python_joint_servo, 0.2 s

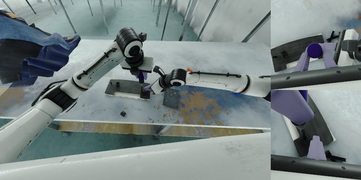R joints 68 51 -92 111 54 -46 29, 506 -123 32, 43 38 -82, 67 -75 0, 0. L joints 62 2 -57 95 43 -101 48, 495 -80 163, 35 -24 -91, -40 -91 9, 37. Torso joints 329. Base. Head -6 54. Camera 142 -8 528, 59 -6 -81, -10 -99 0
right.servo_j([1.194, 0.894, -1.606, 1.940, 0.940, -0.800, 0.502])
right.gripper.move(0.000)
left.servo_j([1.076, 0.034, -0.998, 1.663, 0.755, -1.759, 0.844])
left.gripper.move(0.037)
torso.move(0.329)
base.move(0.000, 0.000, 0.000)
head.move(-0.105, 0.942)

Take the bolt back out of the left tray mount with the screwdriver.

right.servo_j([1.178, 0.889, -1.612, 1.925, 0.931, -0.788, 0.500])
left.servo_j([1.061, 0.044, -1.000, 1.678, 0.744, -1.734, 0.850])
left.gripper.move(0.000)
